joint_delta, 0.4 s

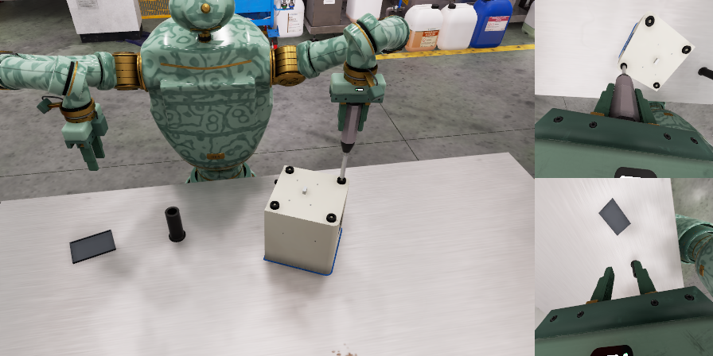R joints 134 52 -97 107 -111 125 -73, 471 -253 1061, 0 0 -100, -100 9 0, 36. L joints 154 56 -115 95 -112 135 -19, 471 344 1128, -1 -1 -100, -9 -100 1, 33. Torso joints 222. Base. Camera 1255 90 1667, -75 6 -66, 8 100 0

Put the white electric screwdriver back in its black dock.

R532591477558482529451500 L494355523360529535482490 B500500500
